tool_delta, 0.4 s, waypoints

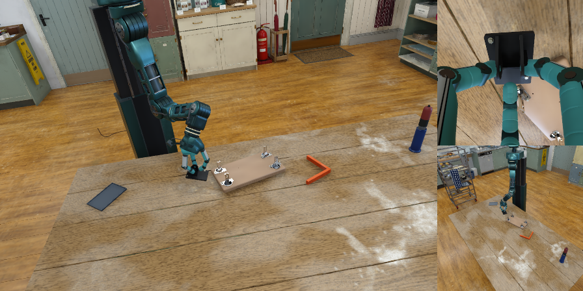R -174 751 950, 1 100 0, 67 0 74, 25, tips 0 -22 151, 20 11 152, -15 9 150. Base. Camera 870, -6 56 82, 99 11 0

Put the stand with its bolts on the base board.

R484534475500500485485t500503499i498499498m500500500 B500500500
